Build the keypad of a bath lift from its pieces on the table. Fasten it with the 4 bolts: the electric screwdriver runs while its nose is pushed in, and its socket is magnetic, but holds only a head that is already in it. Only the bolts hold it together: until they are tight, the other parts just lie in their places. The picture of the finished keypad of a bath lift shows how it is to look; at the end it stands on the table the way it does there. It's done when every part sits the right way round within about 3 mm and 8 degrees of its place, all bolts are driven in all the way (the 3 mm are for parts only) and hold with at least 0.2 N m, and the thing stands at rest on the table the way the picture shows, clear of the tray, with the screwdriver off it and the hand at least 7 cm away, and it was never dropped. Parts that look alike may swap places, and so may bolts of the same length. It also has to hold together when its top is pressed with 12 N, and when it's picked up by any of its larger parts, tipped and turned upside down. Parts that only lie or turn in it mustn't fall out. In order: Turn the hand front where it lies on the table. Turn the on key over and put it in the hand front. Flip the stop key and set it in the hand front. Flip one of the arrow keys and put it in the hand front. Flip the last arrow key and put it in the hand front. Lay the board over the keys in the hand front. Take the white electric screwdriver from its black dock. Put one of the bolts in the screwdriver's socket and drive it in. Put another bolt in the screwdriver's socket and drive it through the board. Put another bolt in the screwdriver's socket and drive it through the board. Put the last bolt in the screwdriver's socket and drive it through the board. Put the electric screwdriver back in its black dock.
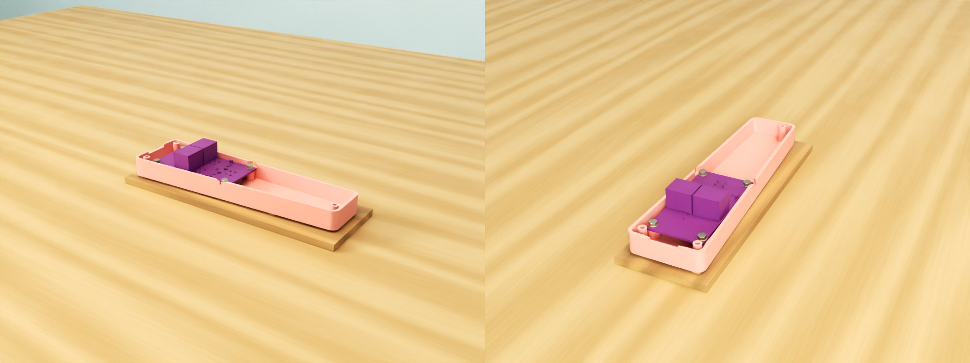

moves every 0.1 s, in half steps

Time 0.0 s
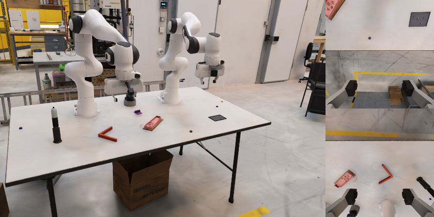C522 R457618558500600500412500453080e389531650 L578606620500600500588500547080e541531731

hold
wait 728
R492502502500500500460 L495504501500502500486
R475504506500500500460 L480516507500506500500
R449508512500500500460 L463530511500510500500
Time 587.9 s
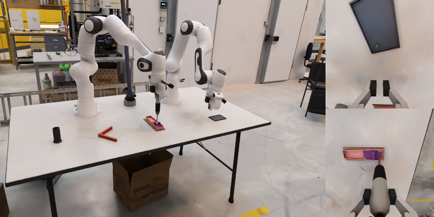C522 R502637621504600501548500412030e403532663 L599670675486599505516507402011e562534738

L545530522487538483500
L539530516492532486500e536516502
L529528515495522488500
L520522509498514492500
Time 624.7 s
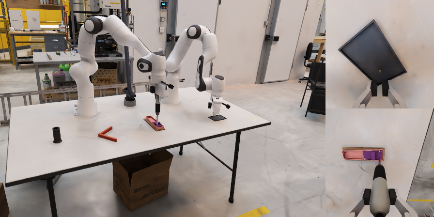C522 R502639622504600501548499412030e404532663 L608684679499600500491500400008e574542735

R497508501 L500526500
R498504499 L500518500
R500504500 L500512500
R500504500 L500506500
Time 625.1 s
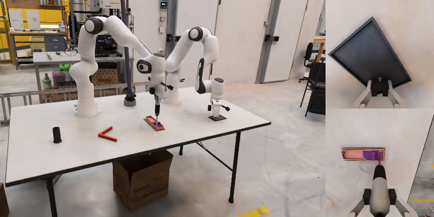C522 R501640622504600501548499412030e404533663 L608688679500600500491500400008e577545733

L500504500
hold
hold
hold
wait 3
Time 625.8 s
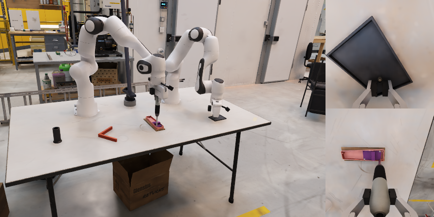C522 R501641622504600501548499412030e404533663 L608689679500600500491500400008e577545733

hold
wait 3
L500500500500500500492
hold
hold
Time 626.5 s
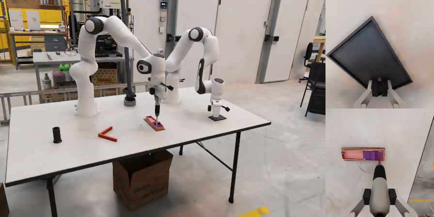C522 R501641622504600501548499412030e404533663 L608689679500600500491500400002e577545733

hold
hold
hold
hold
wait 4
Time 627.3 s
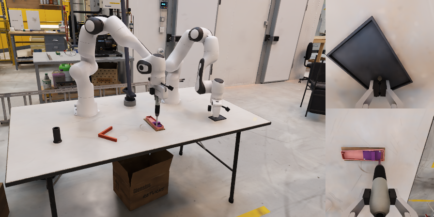C522 R501641622504600501548499412030e404533663 L608689679500600500491500400002e577545733

hold
hold
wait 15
L500498500500498500500
L496482500499496502500
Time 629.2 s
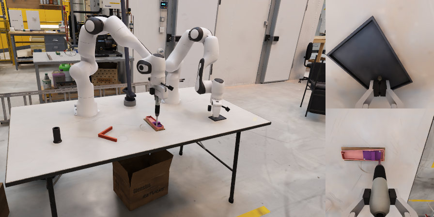C522 R501641622504600501548499412030e404533663 L608689679499600500492500400002e577545733

L489460496501490503500
L473438487500478507500
L456428476502464513500
L444438474506452517500
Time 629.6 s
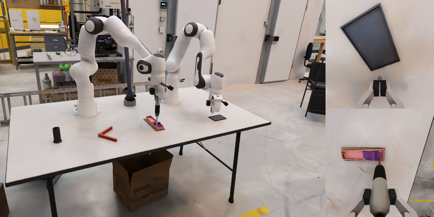C522 R501641622504600501548499412030e404533663 L602676676494600500512501401002e569538738

L440456472512446519500
L439480473516444521500
L441492470516444521500
L441498470517444519500
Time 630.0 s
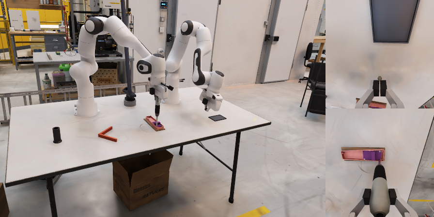C522 R501641622504600501548499412030e404533663 L589672670478598505550515415002e563535737

L439496469517446519500
L441496470517446519500
L442498473518446520500
L442500473518446520500
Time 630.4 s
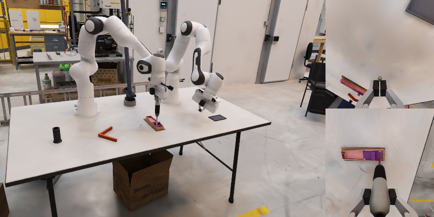C522 R501641622504600501548499412030e404533663 L577671664463593506576534444002e562536733

L440500472519446518500
L439498473522446518500
L441498474524448519500
L444498474524448519500
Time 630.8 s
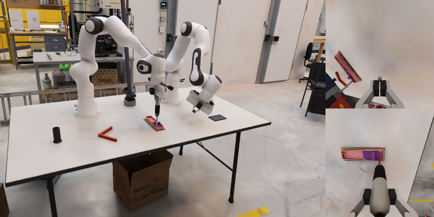C522 R501641622504600501548499412030e404533663 L564671658449586503585550485002e563538730

L442498473527450518500
L440498472529452517500
R500500500 L440500472533452519500
R498502499 L441502470534454520500
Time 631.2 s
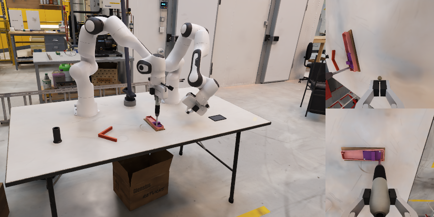C522 R501641622504600501548499412030e404533663 L552671652438578502575560528002e564540726

R498506499 L441500470535454519500
R498508499 L440500472537456520500
R500508500 L440498472537458520500
L442500473538460522500
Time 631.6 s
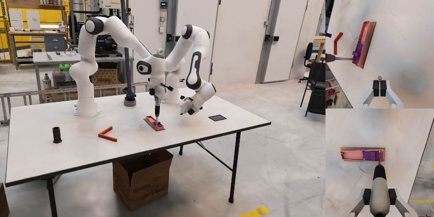C522 R501642622504600502547500412030e405533663 L539671646427568500552555565002e565543721

R499508502 L442498473538462522500
L445498475541462522500
L443496475541462522500
L445498475541460522500e513520482
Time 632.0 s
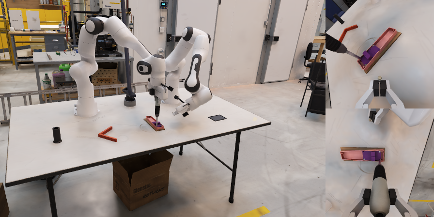C522 R501642622504600501548499412030e405533663 L529670641418558498526540588002e566547716

R498508499 L443500475541460522500
L440502472542462523500
R497508501 L434506470540464523500
L432518469533472519500
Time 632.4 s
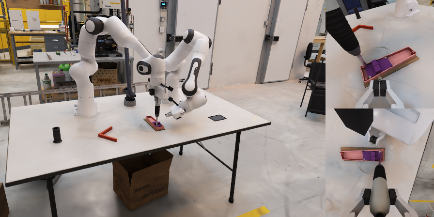C522 R501642622504600501547499412030e405533663 L514671634411544489492509599002e568552711

R499510502 L433526472524482514500
L440526479514492508500
L453522489
L470518496
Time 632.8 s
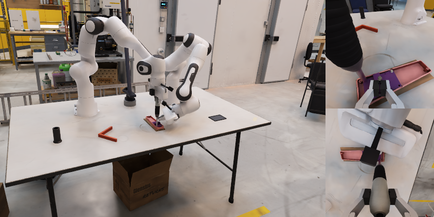C522 R501642622504600501548499412030e405533663 L503676630409540488486500599002e567559704

L484514500
L496512500
L500510500
R500510500 L500508500
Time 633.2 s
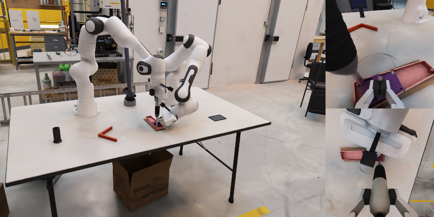C522 R501643622504600501548499412030e405533663 L502679630409541488486500599002e567562702

L500506500
hold
hold
R497510501500500500500
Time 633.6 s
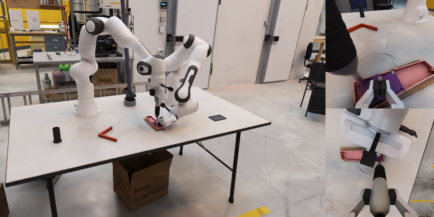C522 R501643621503600502548500412030e405533663 L501679630409540487486500599002e567562702

hold
R498510499
hold
hold
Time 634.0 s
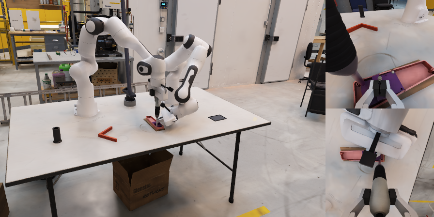C522 R501643621503600502547500412030e406533663 L501679630409540487486500599002e567562702

R499510502
hold
hold
hold
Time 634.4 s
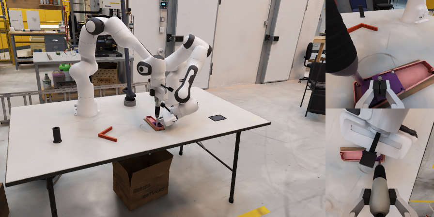C522 R501643621503600502548500412030e406533663 L501679630409540487486500599002e567562702

hold
hold
hold
hold
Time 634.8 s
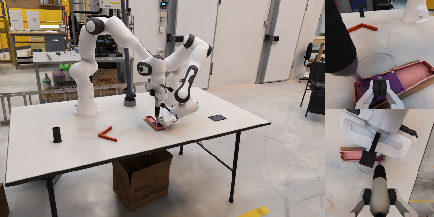C522 R501643621503600502547500412030e406533663 L501679630409540487486500599002e567562702

hold
hold
hold
hold
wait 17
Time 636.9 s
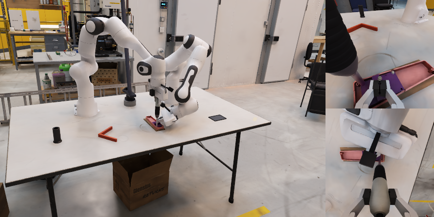C522 R501643621503600502547500412030e406533663 L501679630409540487486500599002e567562702

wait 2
R499506502
R499500502
R499492502
R499488502
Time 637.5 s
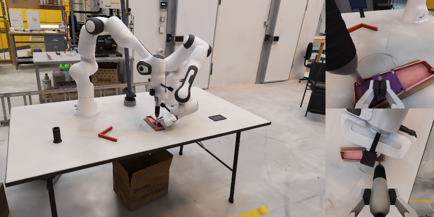C522 R501642621504600501547500412030e405533663 L501679630409540487486500599002e567562702

R499476502
R502458501
R503440499 L502500501
R503422499 L504492500
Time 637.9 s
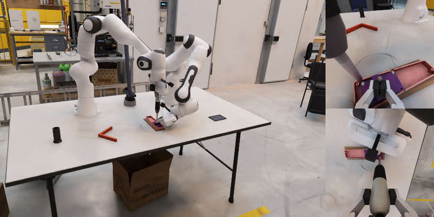C522 R501633622503600502548500412030e402532664 L502679630409541488486500599002e567562702

R506410506 L514480504500500500500
R513414517 L530470513500500504500
R527430530 L547466523498500511500
R543454541 L558468532497500517500
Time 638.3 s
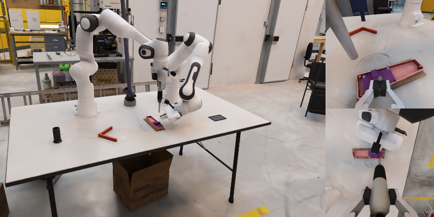C522 R505617626503600502547500412030e397529666 L509672634408537487486500599002e569557707

R552476549 L560472535499502518500
R553494552 L553476536499502518500
R550496553 L545478531498502515500
R542500548 L533486522500500512500
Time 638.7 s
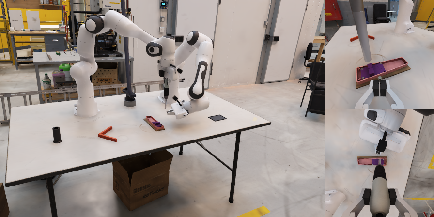C522 R516615637503600501547500412030e402531667 L519668641404526487486500599002e574555713

R533500538 L521492515500500507500
R525500529
R516498516 L503498502
R508498507
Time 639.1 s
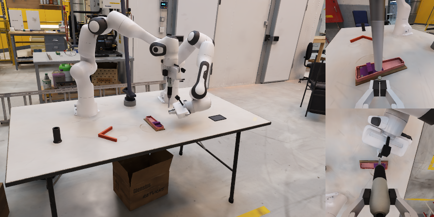C522 R520616642503600501548500412030e406533667 L521667642404524487486500599002e575555715

hold
hold
hold
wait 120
R499502502
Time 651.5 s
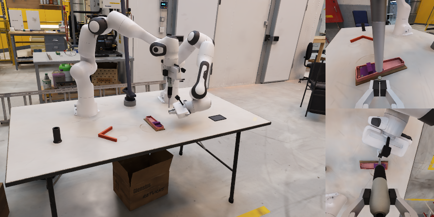C522 R521616642503600502548500412030e406533667 L521667642404524487486500599002e575555715

R501510503
R501518503
R502522501
R502516501
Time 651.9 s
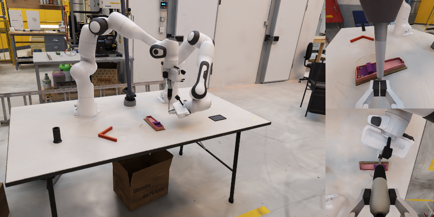C522 R521620642503600502548500412030e407533667 L521667642404524487486500599002e575555715

hold
R500500500
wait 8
R498498499
hold
